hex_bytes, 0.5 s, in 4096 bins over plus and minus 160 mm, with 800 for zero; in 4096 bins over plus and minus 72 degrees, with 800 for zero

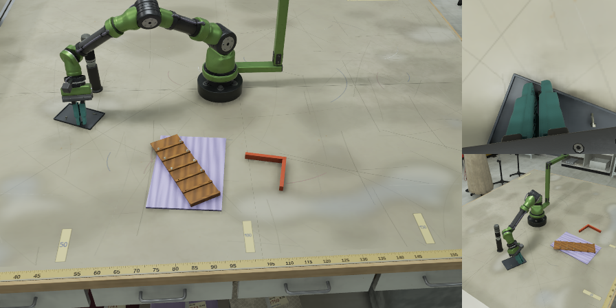R -486 1060 1284, 7 91 -40, -99 0 -17, 9. Camera 1079, 2 68 73, 100 -2 0

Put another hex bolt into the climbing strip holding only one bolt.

8017FD7F2800800800F2D
